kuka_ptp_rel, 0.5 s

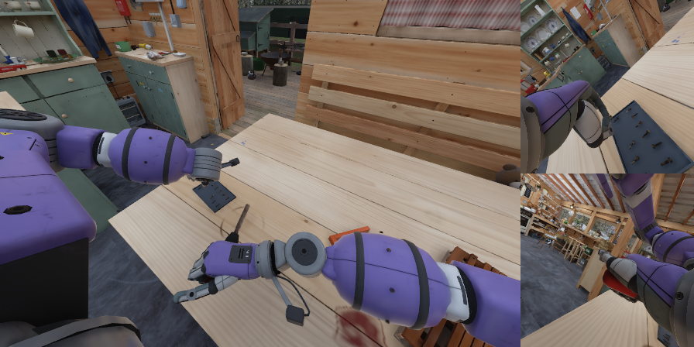R joints 99 11 -109 109 -43 18 110, 186 204 94, -41 43 -81, -35 75 57, 0, tips 67 94 79, 21 46 85, 5 41 79, -11 38 72. L joints 89 82 -88 123 32 -96 124, 390 456 62, 1 16 -99, -26 -95 -16, 0, tips 18 -41 106, 19 -53 108, 7 -45 63, -10 -43 56. Torso joints 386. Base. Head 35 44. Camera 167 47 509, 59 42 -69, 58 -82 0

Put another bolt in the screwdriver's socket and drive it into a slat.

R: PTP_REL {A1 0.03, A2 -0.01, A3 -0.04, A4 0.05, A5 -0.02, A6 -0.06, A7 0.02}
L: PTP_REL {A1 0.91, A2 4.18, A3 2.14, A4 7.60, A5 -2.65, A6 11.66, A7 -25.53}
